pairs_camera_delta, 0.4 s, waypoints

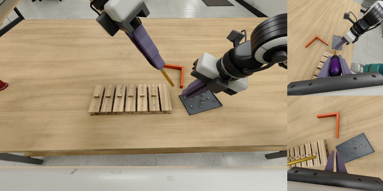R 161 -6 433, -25 34 91, 90 43 8, 9. L 32 -95 319, 55 48 68, 44 53 -73, 31. Base. Camera 411, 0 -58 -82

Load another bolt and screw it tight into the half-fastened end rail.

R: position x=+26 y=+10 z=-4 rotation rx=-11.3 ry=+18.3 rz=+26.0 grip=+1 | L: position x=+0 y=+1 z=+1 rotation rx=-0.1 ry=+0.0 rz=+0.1 grip=-31 | base forward=+0 left=+0 turn_left=+0.0
